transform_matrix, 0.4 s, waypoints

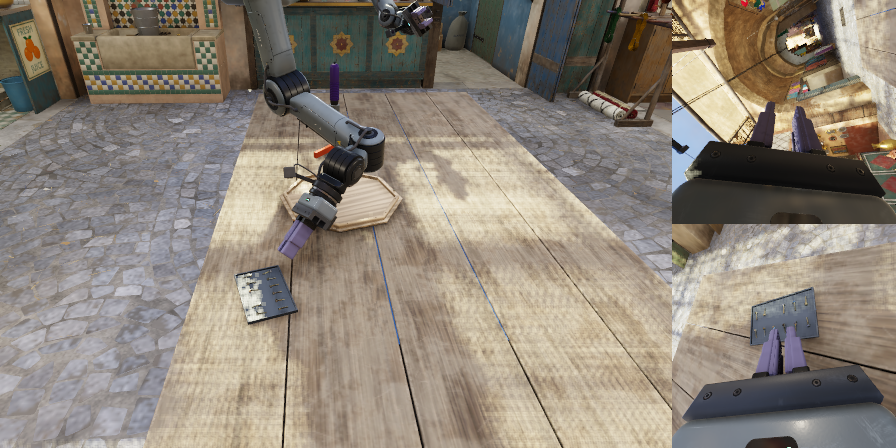R 183 -586 66, -46 -60 -65, -55 77 -32, 10. L 426 166 411, 20 -96 21, 61 -4 -79, 27. Base. Camera 389 -1292 595, -13 83 -54, 99 16 1
right matrix: -0.694 -0.554 -0.460 0.183 -0.216 0.769 -0.601 -0.586 0.687 -0.318 -0.654 0.066; gripper: 0.010
left matrix: -0.764 0.614 0.198 0.426 -0.284 -0.044 -0.958 0.166 -0.580 -0.788 0.208 0.411; gripper: 0.027
base: 0.000 0.000 0.000

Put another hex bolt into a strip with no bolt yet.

right matrix: -0.477 -0.519 -0.709 0.190 -0.295 0.855 -0.427 -0.663 0.828 0.005 -0.561 0.034
left matrix: -0.764 0.614 0.197 0.426 -0.284 -0.045 -0.958 0.166 -0.580 -0.788 0.209 0.411
